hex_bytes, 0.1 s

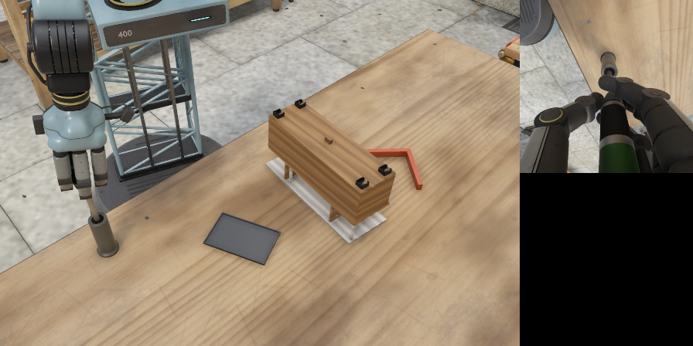R -340 667 653, -13 99 -7, 36 -2 -93, 21, tips 0 -15 176, 30 -2 174, 0 29 178, -30 -4 175. Base. Camera 1638, 0 71 71, 100 0 0

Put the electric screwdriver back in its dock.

8177F888C800800800F55800800800800800800800800800800800800800800800
